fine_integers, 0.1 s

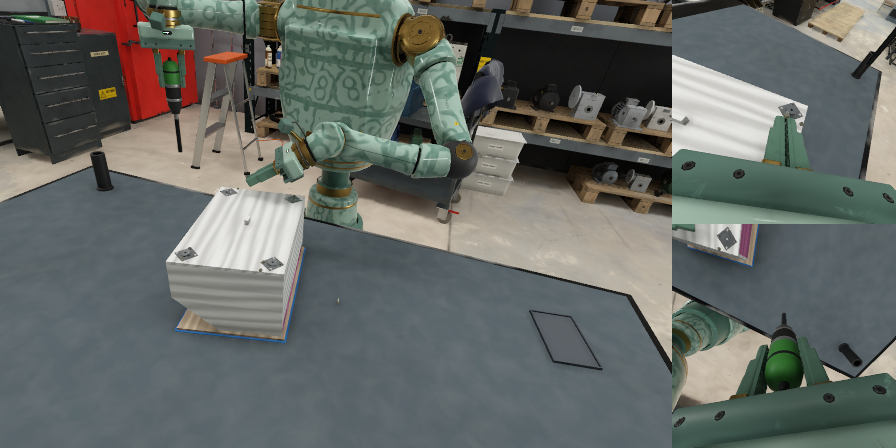R 445 -218 376, 0 0 -100, 84 -54 0, 34. L 445 30 201, 55 -66 -51, -77 -64 0, 2. Base. Camera 1044 589 574, -76 -41 -51, -52 85 10
44497,-21821,37587,27571,15044,-47,3439,44474,3011,20092,21887,-10220,12465,175,0,0,0

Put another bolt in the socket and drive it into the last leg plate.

44725,-16607,39240,27306,15524,-53,2487,44452,3063,20098,21878,-10218,12463,0,1,-13,-1
